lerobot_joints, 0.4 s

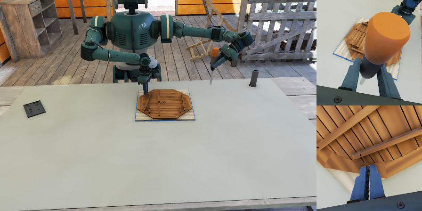R joints 88 2 -104 102 -94 77 -147, 324 67 44, -1 -1 -100, 93 -38 0, 5. L joints 35 82 -21 77 -46 98 -80, 406 442 247, 13 -79 -60, -99 -17 1, 29. Torso joints 323. Base. Camera 1610 95 793, -83 3 -55, 5 100 -1
{"right_j1.pos": 88.1, "right_j2.pos": 2.4, "right_j3.pos": -104.1, "right_j4.pos": 102.2, "right_j5.pos": -94.4, "right_j6.pos": 76.8, "right_j7.pos": -147.1, "right_grip.pos": 4, "left_j1.pos": 35.1, "left_j2.pos": 82.4, "left_j3.pos": -21.0, "left_j4.pos": 77.2, "left_j5.pos": -45.6, "left_j6.pos": 98.1, "left_j7.pos": -79.8, "left_grip.pos": 26, "t1.pos": 323.2, "forward.pos": 0.0, "left.pos": 0.0, "turn_left.pos": 0.0}

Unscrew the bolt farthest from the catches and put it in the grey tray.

{"right_j1.pos": 88.2, "right_j2.pos": 2.5, "right_j3.pos": -104.2, "right_j4.pos": 102.6, "right_j5.pos": -94.9, "right_j6.pos": 76.6, "right_j7.pos": -146.2, "right_grip.pos": 18, "left_j1.pos": 35.1, "left_j2.pos": 82.4, "left_j3.pos": -21.0, "left_j4.pos": 77.2, "left_j5.pos": -45.4, "left_j6.pos": 98.1, "left_j7.pos": -79.8, "left_grip.pos": 0, "t1.pos": 323.3, "forward.pos": 0.0, "left.pos": 0.0, "turn_left.pos": 0.0}
